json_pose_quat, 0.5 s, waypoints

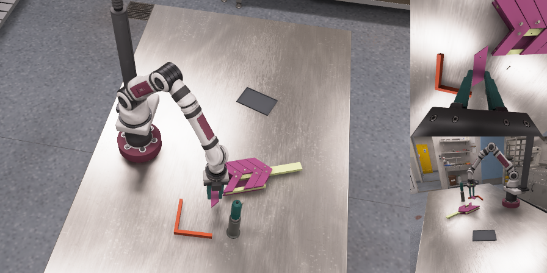R 335 -210 78, 0 -1 -100, 97 26 0, 27. Camera 445 -1022 1514, -11 59 -80, 98 19 1
{"arm": {"position": [0.335, -0.210, 0.078], "rotation": [0.004, 0.609, 0.793, -0.003], "gripper": 0.027}}

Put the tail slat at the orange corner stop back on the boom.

{"arm": {"position": [0.395, -0.141, 0.096], "rotation": [0.003, 0.757, 0.654, 0.000], "gripper": 0.021}}
